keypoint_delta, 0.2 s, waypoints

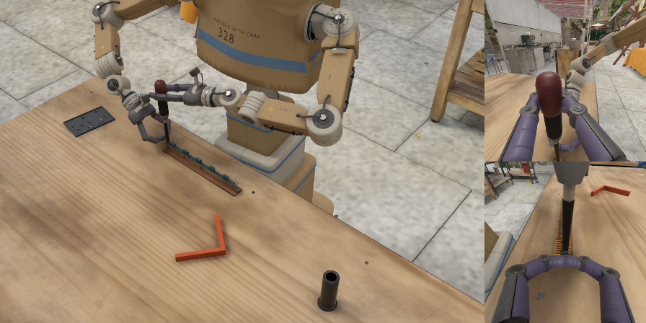R -262 1143 1373, 65 50 -58, -67 0 -75, 0, tips 0 -7 129, 0 4 130. L -248 954 1385, -89 11 43, 43 -2 90, 18, tips 0 -5 151, 0 -40 157. Base. Camera 1178, -1 67 74, 100 1 0

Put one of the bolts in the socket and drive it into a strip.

R500500500503500503497500497t500502499i500497498 L500499500494501487507500514t502448459i498568481
